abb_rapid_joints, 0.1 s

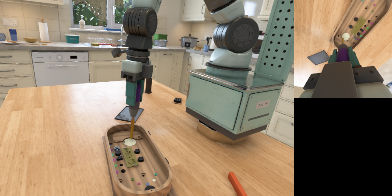R joints 27 33 28 128 -38 25 -93, 375 -58 170, 3 -2 -100, 82 57 1, 34. Camera 606 414 370, -47 -81 -35, -87 48 7
MoveAbsJ [26.9,32.7,27.6,128.2,-38.2,25.4,-93.0], vmax, fine, tool0;
g_MoveTo 34.4;

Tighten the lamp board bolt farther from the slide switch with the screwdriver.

MoveAbsJ [30.7,34.5,31.6,126.4,-38.8,28.5,-102.1], vmax, fine, tool0;
g_MoveTo 0.0;
